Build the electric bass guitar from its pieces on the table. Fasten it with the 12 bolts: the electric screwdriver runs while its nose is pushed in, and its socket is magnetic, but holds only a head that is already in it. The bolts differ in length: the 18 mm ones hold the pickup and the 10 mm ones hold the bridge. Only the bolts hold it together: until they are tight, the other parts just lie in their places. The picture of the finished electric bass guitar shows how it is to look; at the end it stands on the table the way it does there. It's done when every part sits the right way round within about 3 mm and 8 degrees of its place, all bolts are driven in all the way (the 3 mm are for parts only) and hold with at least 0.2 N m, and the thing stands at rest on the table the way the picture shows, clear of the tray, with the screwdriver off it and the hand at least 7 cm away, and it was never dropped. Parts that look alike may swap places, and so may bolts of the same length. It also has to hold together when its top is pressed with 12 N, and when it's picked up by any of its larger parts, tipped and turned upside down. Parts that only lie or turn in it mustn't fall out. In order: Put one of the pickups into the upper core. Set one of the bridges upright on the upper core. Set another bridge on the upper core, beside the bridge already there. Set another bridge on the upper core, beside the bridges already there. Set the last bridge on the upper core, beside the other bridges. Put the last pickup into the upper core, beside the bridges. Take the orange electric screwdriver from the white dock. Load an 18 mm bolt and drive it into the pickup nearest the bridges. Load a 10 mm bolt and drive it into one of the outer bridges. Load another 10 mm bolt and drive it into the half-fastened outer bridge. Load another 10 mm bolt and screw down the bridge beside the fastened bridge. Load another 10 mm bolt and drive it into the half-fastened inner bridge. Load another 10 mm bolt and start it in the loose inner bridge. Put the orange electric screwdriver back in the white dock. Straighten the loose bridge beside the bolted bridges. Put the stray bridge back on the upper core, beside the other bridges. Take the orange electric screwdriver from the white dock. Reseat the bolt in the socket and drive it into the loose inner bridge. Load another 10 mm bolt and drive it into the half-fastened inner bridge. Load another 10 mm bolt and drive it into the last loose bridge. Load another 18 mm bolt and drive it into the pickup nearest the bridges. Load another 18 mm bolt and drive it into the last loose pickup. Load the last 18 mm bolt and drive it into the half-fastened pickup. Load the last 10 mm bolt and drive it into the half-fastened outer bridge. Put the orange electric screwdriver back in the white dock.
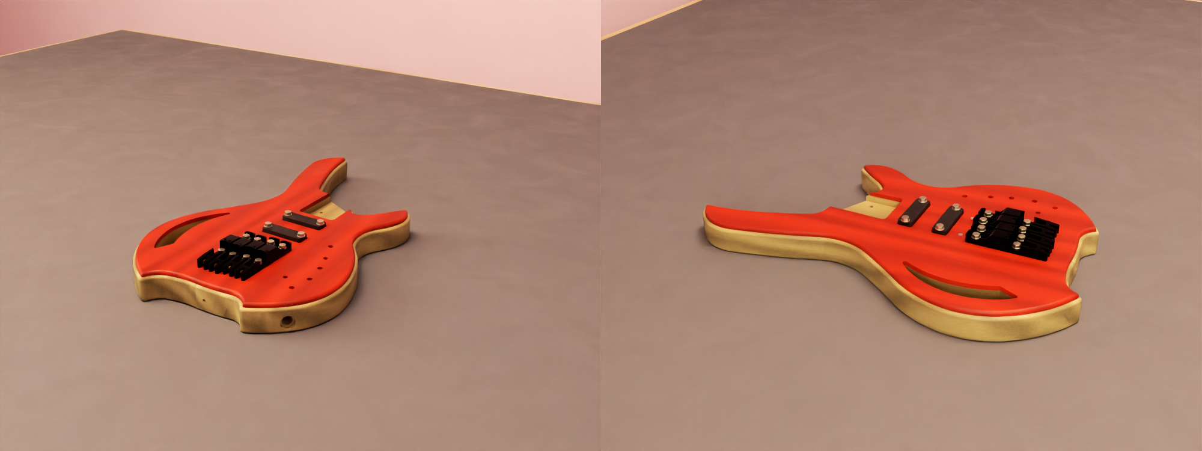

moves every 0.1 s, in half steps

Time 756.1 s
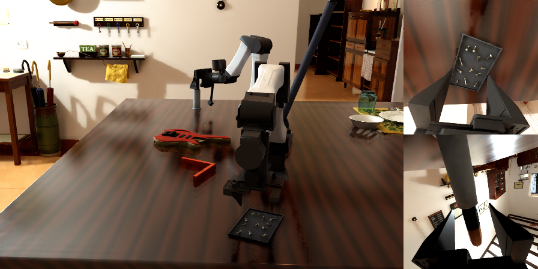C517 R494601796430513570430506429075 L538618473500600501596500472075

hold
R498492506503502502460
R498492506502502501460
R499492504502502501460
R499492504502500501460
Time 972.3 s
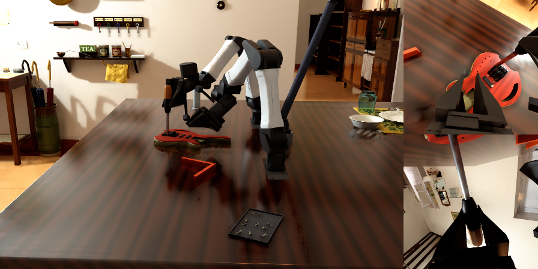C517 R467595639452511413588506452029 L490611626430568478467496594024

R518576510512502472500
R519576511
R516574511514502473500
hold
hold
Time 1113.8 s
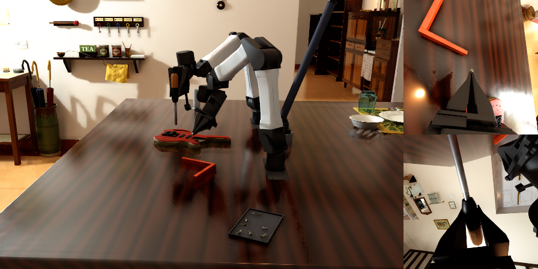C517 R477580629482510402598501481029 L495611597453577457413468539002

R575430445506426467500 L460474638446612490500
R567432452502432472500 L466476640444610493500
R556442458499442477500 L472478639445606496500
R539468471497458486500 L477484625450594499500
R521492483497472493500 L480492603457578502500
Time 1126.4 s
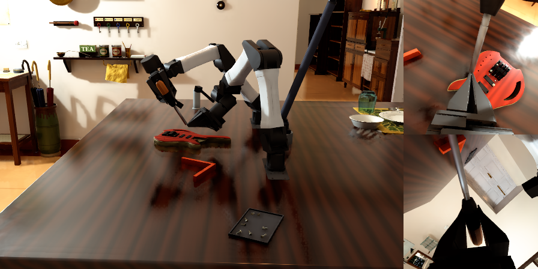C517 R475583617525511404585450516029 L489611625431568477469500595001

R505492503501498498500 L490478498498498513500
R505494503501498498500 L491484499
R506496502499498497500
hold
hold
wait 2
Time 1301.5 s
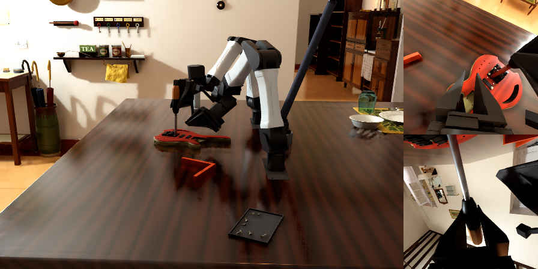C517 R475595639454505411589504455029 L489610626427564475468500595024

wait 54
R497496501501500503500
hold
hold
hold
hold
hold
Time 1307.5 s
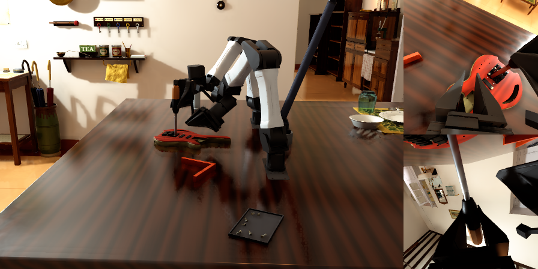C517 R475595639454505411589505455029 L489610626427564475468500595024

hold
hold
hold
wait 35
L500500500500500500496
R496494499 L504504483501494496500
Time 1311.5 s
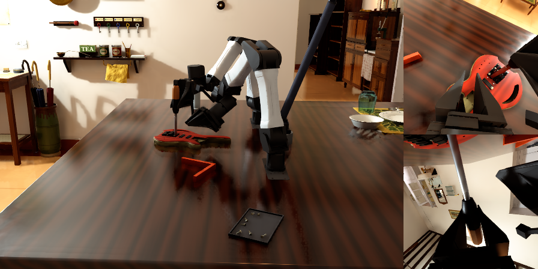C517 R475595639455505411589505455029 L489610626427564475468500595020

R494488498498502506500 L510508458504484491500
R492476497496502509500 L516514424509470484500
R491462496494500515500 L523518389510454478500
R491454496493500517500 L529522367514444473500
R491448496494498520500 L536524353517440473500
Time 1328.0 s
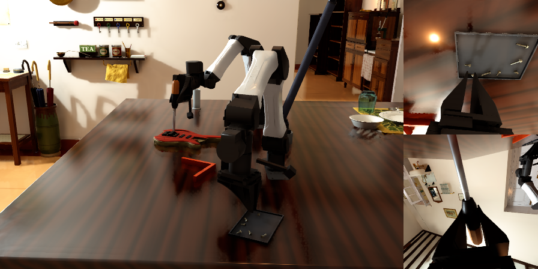C517 R474589639459502409591508460029 L538626483498600500447499415013

L509472504502414501500
L510474500501396503500
L511478498502384504500
L511482495502378504500
L509490497505374503500
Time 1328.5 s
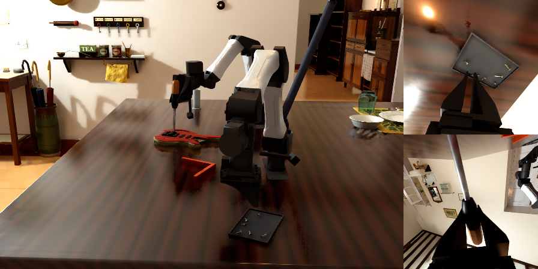C517 R474589639459502409591508460029 L539621479496600496501496400013

L507498497508374503500
L506508499510376502500
L507516497510378502500
L505522496512390501500
L502526494512406501500
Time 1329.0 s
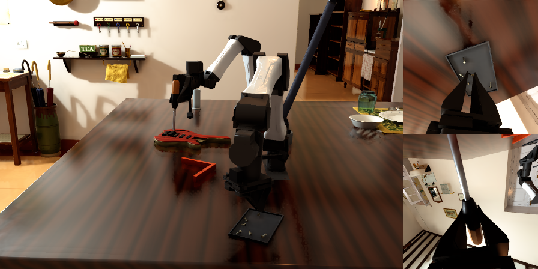C517 R474589639459502409591508460029 L541623476497600497563500422013

L500526493509430501500
L501524496
L498522499
L497520498502486501500
L495518497
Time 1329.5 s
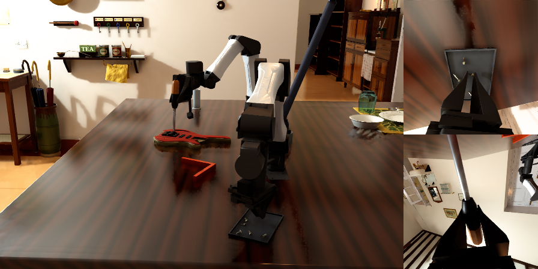C517 R474589639459502409591508460029 L542627475498600500579502439013

L497518498
L497518498
L498514499499498502507
L497510498
hold
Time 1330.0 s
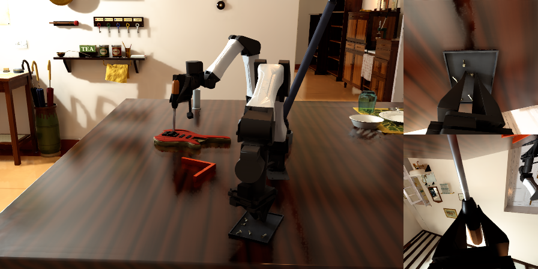C517 R474589639459502409591508460029 L542629475498600500580502439020

L497500498
L496492499
L498484499499508502500
L499476497498522499497
L504468498497548498496
L508462496493576495500
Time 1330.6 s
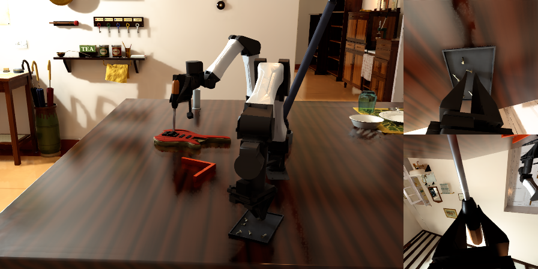C517 R474589639459502409591508460029 L541626475497600498574501432016

L509458494492602494497
L505460489488620492500
L502466487488630492497
L499474487491634492500
L497482486494636491500
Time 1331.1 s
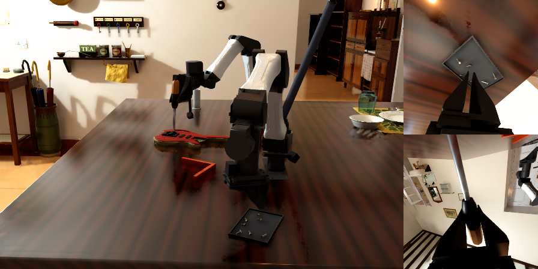C517 R474589639459502409591508460029 L541620475498600495517495402010

L493492485498636489500
L491502489498630489500
L491510492501620488500
L493522495504598491500
L498532499505570493500
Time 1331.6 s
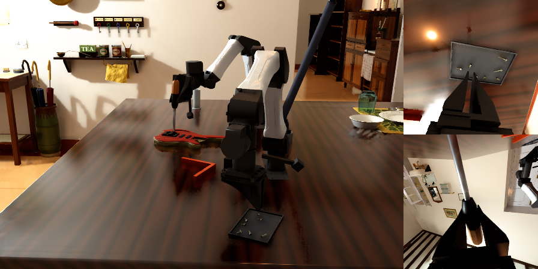C517 R474589639459502409591508460029 L540621476500600498456498410010

L498536499503544495500
L499532497
L497522493
hold
hold
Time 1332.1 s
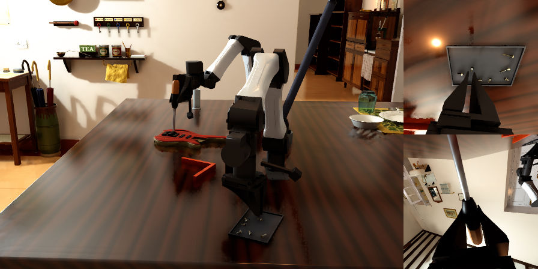C517 R474589639459502409591508460029 L540626476502600500441501419010

hold
hold
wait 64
L498506496
L495508497
L495512497
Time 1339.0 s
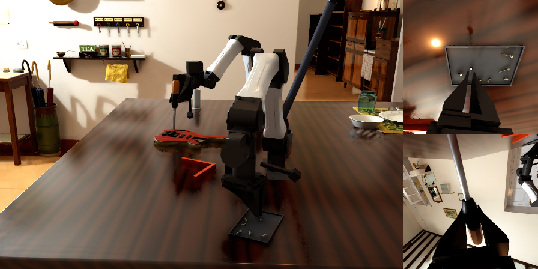C517 R474589639459502409591508460029 L540627476502600499441501419010

L497514498
L498516496
L498514496
L498514496
L499512497
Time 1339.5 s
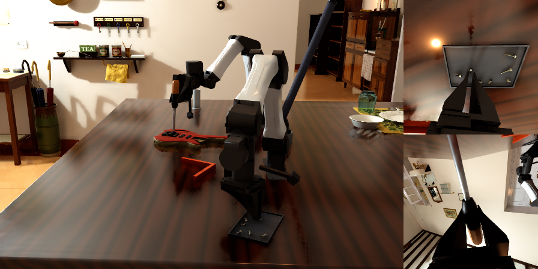C517 R474589639459502409591508460029 L540629476502600500440501420010

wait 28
L499504497
L499502497
hold
L498502499500502500500
L498502499500502500497
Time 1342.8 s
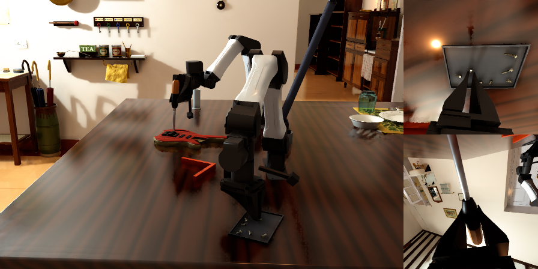C517 R474589639459502409591508460029 L540629476503600499440501420009

hold
hold
L500502500501500498497
hold
hold
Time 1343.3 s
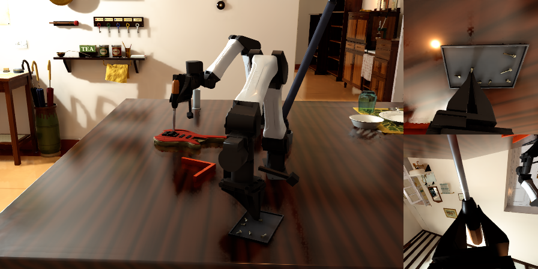C517 R474589639459502409591508460029 L540629476502600499440501420001

L502502501
hold
L502502501500500500506
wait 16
L502496504
L504490508
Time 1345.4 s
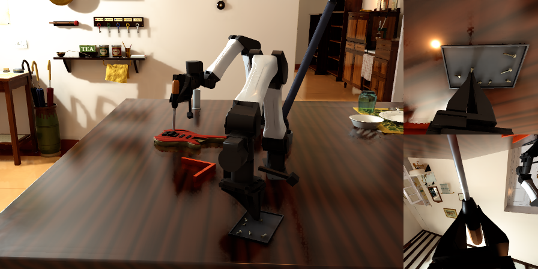C517 R474589639459502409591508460029 L540629476502600499440501420002

L503478509
L499466509501502498500
L492456519499510494500
L483450532495520489500
L467456558490534486500
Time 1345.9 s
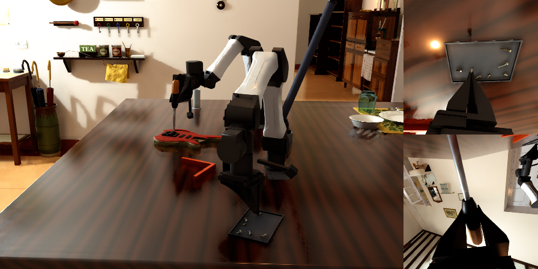C517 R474589639459502409591508460029 L539625477502600498439500421002

L454466580485548483500
L446476599481554482500
L442480605478558482500
L439482609476558486500
L441484610475554487500
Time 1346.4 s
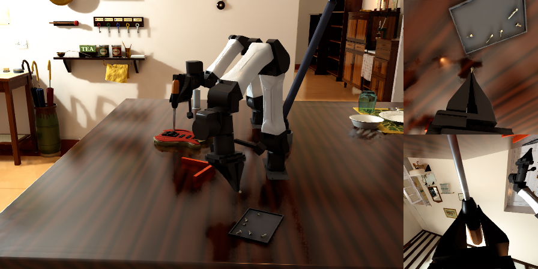C517 R474589639459502409591508460029 L527620498509599487416501446002

L443486614474552489500
L445486615472550491500
L448484620473550493500
L455482622472548495500
L458480624472548498500
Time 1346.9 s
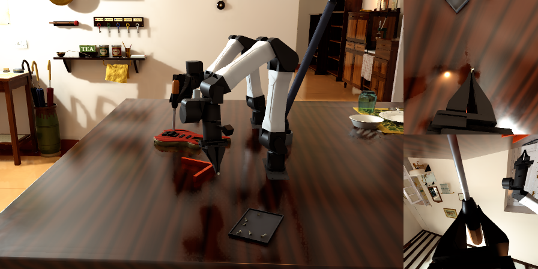C517 R474589639459502409591508460029 L516618520507596473402501479002

L459480622472546498500
L461482624473546501500
L462482622473546501500
L463482623473548503500
L463482623472548505500
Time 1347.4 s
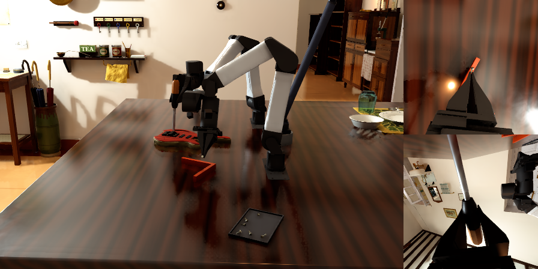C517 R474589639459502409591508460029 L505616549492591459402501520002

R502484497499496504500 L462480625473550508500
R510484492500492500500 L462482629475552512500
R521476480501480491500 L459482632477552516500
R532468464504468483500 L460482635477554518500
R543452449504452476500 L459480640479556520500
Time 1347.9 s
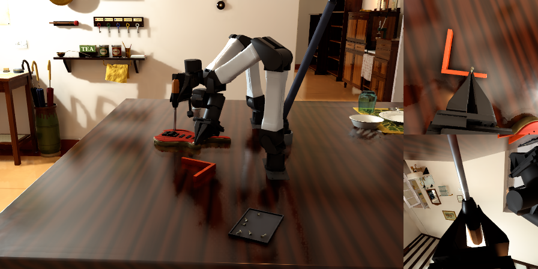C517 R475587637464504407593506464029 L499614576472584454416502555002

R553442437503438471500 L459478647481558521500
R561438433504430466500 L461478651482560522500
R566438433503426463500 L465478656484562523500
R563438441503432468500 L468478658486562524500
R553444452501440474500 L470476659487562525500
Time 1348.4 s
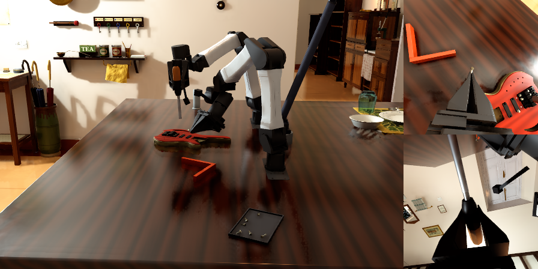C517 R480573624499507400600495499029 L494612604447576462443501582002

R537460465500454483500 L472478646490556525500
R522478476497470493500 L476482627492548522500
R510500490 L477494586494534515500
R503514499497490501500 L478504546
R499516504 L480508518495510507500
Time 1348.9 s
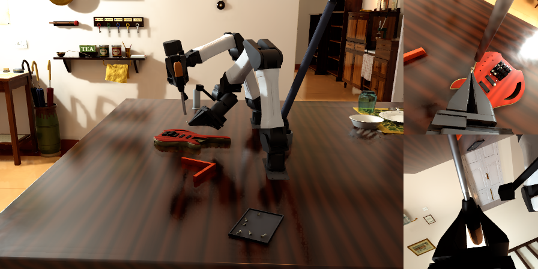C517 R483569620517506402598489516029 L491611624432569475466501594002

R501512506 L482510505
R501506506
R501500503
hold
R500492500
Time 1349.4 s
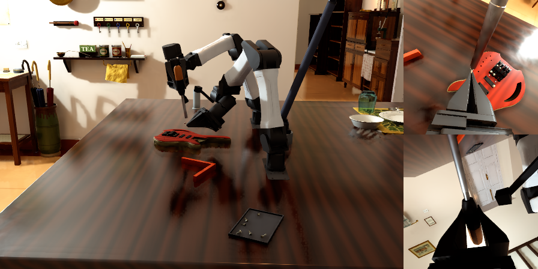C517 R483572621518507402598487517029 L489612625431568476468501595002

hold
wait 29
R498492499
R496492499
R492494497
R491498496
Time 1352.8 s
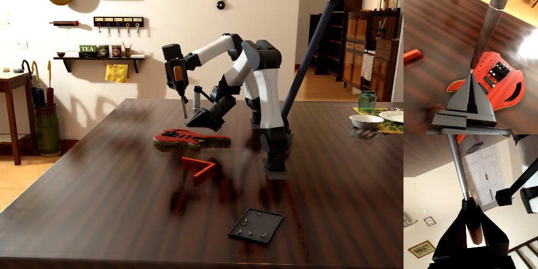C517 R483573621518507402598487517029 L489612625431568476468501595002

R491498496
R494498498
R497498501
hold
hold
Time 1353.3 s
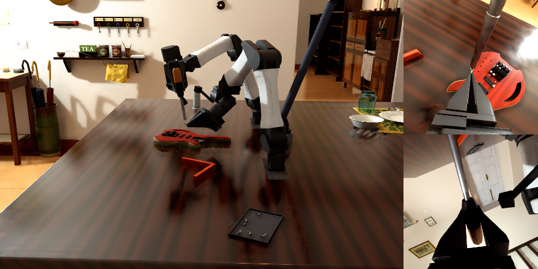C517 R482574621518507402598487517029 L489612625431568476468501595002

hold
hold
hold
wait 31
L497498501499502502490
R498492499
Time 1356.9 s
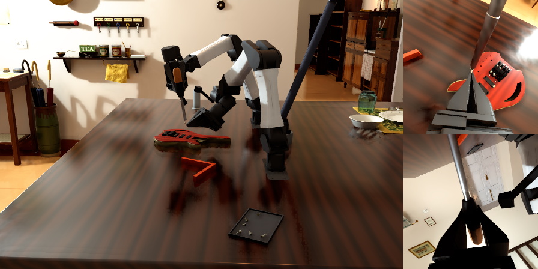C517 R483574621518506402598487517029 L489612625431568476468501595001

R498494499
R497498501
R497500501
R497502501
R497502501
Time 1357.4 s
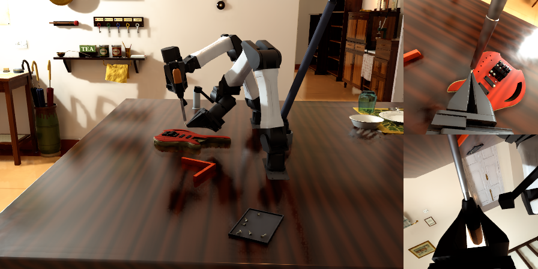C517 R482576621518507402598487517029 L489612625431568476468501595001

R497502501 L497494501
R498504499 L497492501499500504500
R498502499497498505500 L497490501
R498504499498498503500 L496486502501500506500
R501506498501498498500 L494482501500498507500
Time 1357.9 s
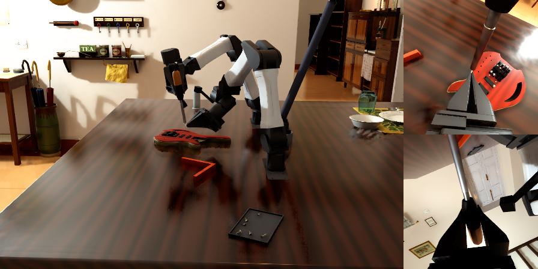C517 R482577621518507402598487517029 L489612626430568476469501595001

R501512498504496491500 L494480501502498508500
R501516498506496480500 L493478500500498510500
R497522498512496469500 L493478500
R492524497514496459500
R486526495516496453500
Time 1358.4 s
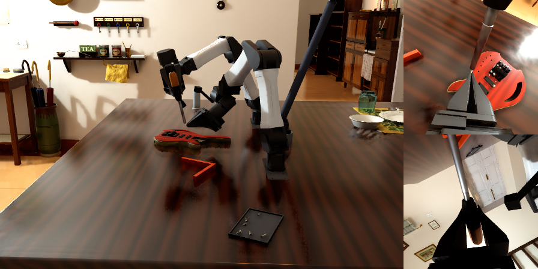C517 R480578620520508402596478518029 L489612626431568476469501595001

R482526495516496448500
R482526495518494446500
R483526493515494450500
R487524494514494456500
R492520494 L490476498
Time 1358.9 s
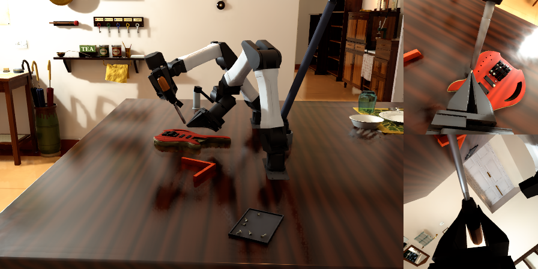C517 R474581617523509403588455517029 L489612626431568477469501595001

R495516497507496476500
hold
hold
hold
hold
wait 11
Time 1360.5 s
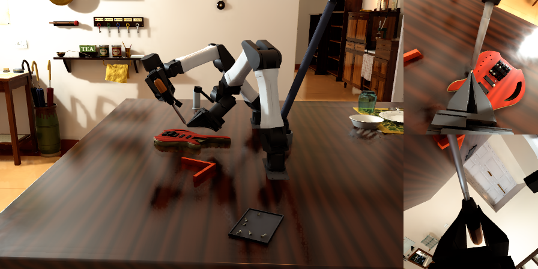C517 R473582617524510403585450516029 L489612626431568477469501595001

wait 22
R512506501501496496500 L488474499500496514500
R514510500 L485468497500496517500
R517516500503496492500 L482460497501494520500
R520518499503494492500 L481452496500494524500
R520518499504494491500 L476444496499492529500
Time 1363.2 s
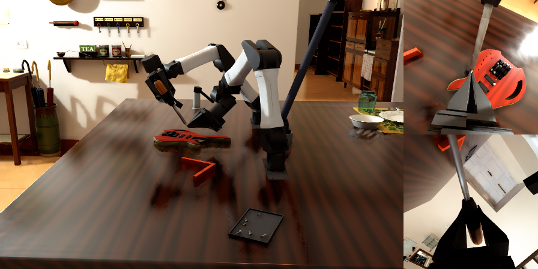C517 R473583617524510403585449516029 L490612626432570477469501595001

R519518501505494489500 L476444496
hold
R513512502504496491500 L480456498499496526500
R508504503502498494500 L484468499498498520500
R505498503499498497500 L488476499499498516500
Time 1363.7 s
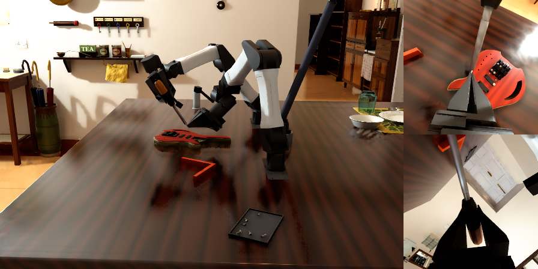C517 R473583617524510403585449516029 L490612626432569477468501595000

R503492502500498500500 L490480500498498513500
R502490501499498502500 L490482500499498512500
R502490501
L491484499
hold
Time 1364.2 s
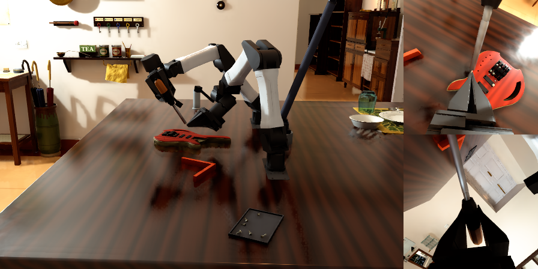C517 R473582617524510403585450516029 L489612626431569476468501595000

hold
hold
hold
hold
hold
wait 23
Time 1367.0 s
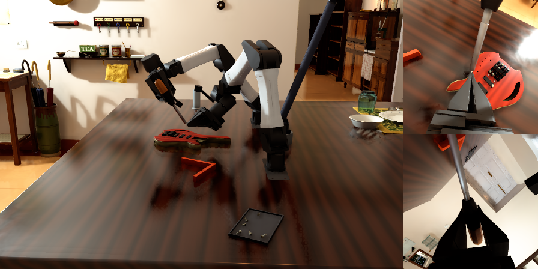C517 R473582617524510403585450516029 L489611626430568476468500595000

hold
hold
hold
hold
hold
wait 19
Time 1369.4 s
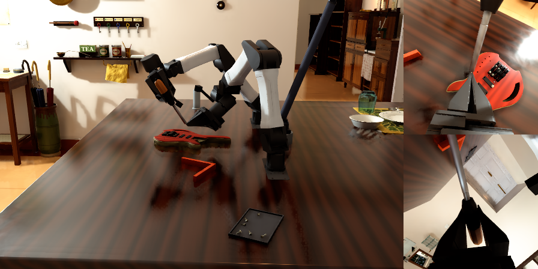C517 R473582617524510403585449516029 L489611626430567476468500595000

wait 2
L496492499499500504500
L496492499499500504524
R503494499
R503494499496498502500 L497494498
R500492500 L498498499499500502500
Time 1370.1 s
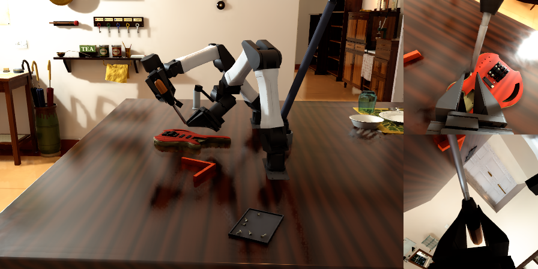C517 R473582617524510403585449516029 L489611626430567476468500595024

R500490500
R497486501497500505500 L500500500500502500500
R491486499496502509500 L502502501
R478488500495506514500 L502502501499502497500
R465484505496514524500
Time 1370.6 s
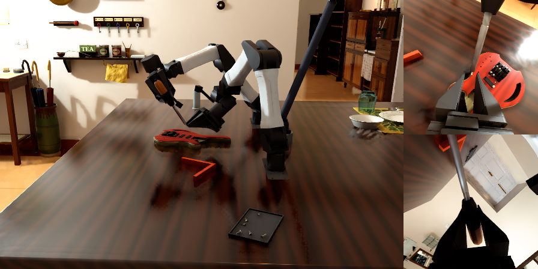C517 R472583618522510403585450514029 L489611625430567476468501595024

R455480515494524537500
R454474531493536549500
R459468549495548557500
R462464559493554563500
R464464563494558564500
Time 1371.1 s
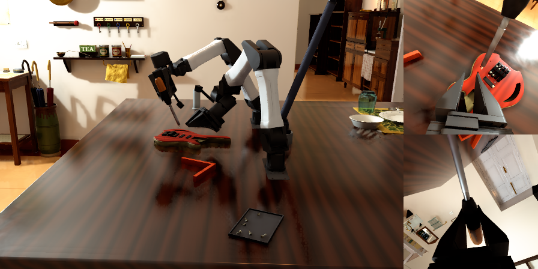C517 R469583626499514401594467494029 L489611625430567476468501595024

R464466565493560566500
R466464564494562564500
R469462562494560564500
R475462558496560563500
R480466554495554560500
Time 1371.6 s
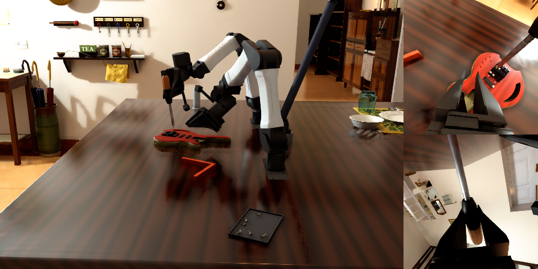C517 R469585637464511408592492463029 L489611625430567476468501595024

R484472547495546550500
R485480539496534541500
R487486530495522528500
R487490523495512521500
R488488514
